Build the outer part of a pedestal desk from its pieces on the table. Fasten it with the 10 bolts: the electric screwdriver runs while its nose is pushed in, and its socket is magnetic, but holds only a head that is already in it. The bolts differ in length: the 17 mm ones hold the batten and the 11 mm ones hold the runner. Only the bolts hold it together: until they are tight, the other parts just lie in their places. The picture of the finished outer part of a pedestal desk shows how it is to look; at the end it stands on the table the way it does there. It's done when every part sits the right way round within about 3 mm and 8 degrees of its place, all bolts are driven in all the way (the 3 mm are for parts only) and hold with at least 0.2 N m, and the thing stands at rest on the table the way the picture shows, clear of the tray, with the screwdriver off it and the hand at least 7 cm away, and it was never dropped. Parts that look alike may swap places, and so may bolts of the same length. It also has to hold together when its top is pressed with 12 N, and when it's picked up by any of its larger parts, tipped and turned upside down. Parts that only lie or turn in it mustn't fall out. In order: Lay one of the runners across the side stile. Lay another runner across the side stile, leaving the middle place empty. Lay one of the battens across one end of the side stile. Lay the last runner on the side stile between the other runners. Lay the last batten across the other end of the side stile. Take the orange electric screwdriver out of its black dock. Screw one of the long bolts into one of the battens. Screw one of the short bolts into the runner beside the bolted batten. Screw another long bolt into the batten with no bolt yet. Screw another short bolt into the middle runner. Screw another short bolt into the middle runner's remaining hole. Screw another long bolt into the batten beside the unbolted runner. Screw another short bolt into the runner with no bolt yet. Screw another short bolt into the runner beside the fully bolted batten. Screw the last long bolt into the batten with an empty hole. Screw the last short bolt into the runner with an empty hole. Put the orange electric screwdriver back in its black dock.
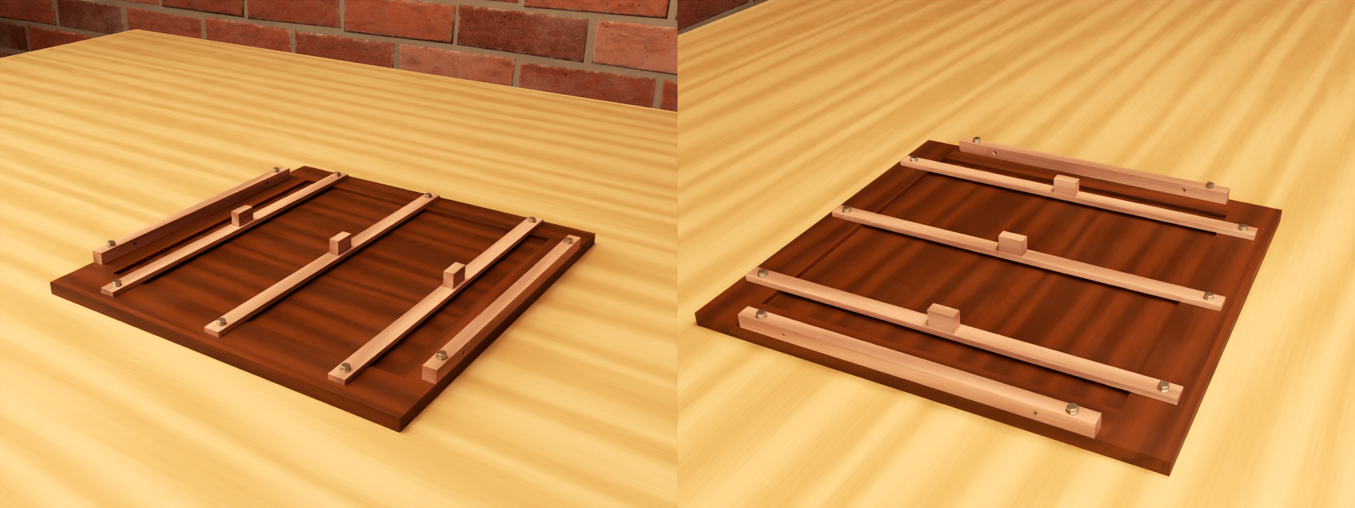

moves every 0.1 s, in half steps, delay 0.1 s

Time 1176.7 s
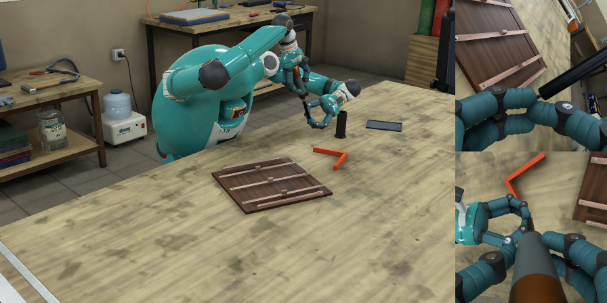C524 R558629678531594515424534445020t500481645i512517646m488519647e486604628 L569665687424537446441427534000t500505629i512496631m488496631e608667789

hold
L502506501
L503512502
L505516504
L506516502
L506516502
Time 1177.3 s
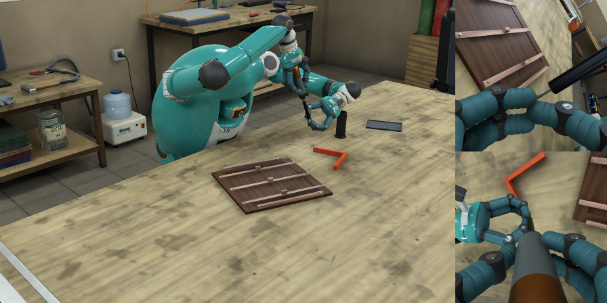C524 R558629678531594515424534445020t500481645i512517646m488519647e486604627 L570668687424537446441427534000t500505629i512496631m488496631e608667790

L504514501
L504506498
L502502497
L502500497
hold
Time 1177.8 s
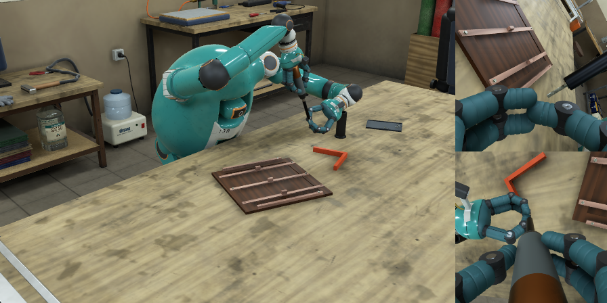C524 R558629678531594515424534445020t500481645i512517646m488519647e486604628 L571670687424537446441427534000t500505629i512496630m488496631e607669790

hold
hold
hold
hold
hold
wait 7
